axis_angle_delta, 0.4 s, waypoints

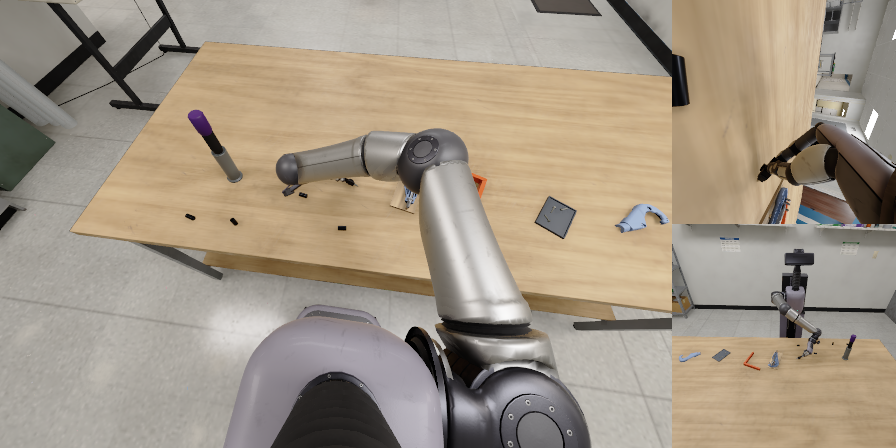R 523 48 38, 4 -66 -75, 100 6 0, 0, tips 14 35 105, 14 42 105, 5 37 56, -9 35 50. Base. Head 8 64. Camera 112 8 570, 43 6 -90, 14 -99 0

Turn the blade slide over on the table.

position: -0.1 1.1 -2.2; rotation: 1.00 0.05 0.00 10.9; gripper: 0.0; thumb: 0.1 0.6 -0.2; index: 0.1 -0.6 -0.2; middle: 0.0 0.0 0.0; ring: 0.0 0.0 0.0
base: 0.0 0.0 0.0
